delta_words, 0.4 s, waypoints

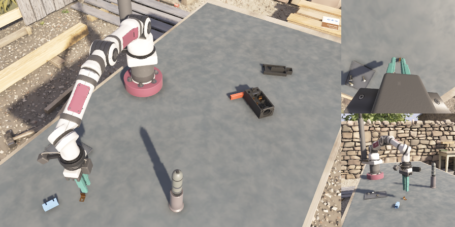R -261 817 460, 1 100 2, -11 2 -99, 14. Camera 880, 0 73 68, 100 0 0

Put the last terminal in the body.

R left 16 down 2 near 4 tipnear 1 tipleft 1 close 1
